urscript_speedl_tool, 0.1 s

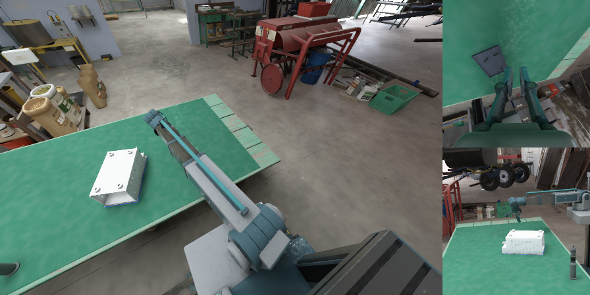R -231 670 605, 51 86 2, 64 -39 66, 11. Base. Head -28 50. Camera 806, 0 76 65, 100 0 0

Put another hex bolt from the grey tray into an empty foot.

speedl(in_tool([-0.021, -0.033, 0.053, 0.46, 0.03, 0.53]), a=5)
rq_move(225)
set_base([0.000, 0.000, 0.00])
set_head([0.00, 0.00])
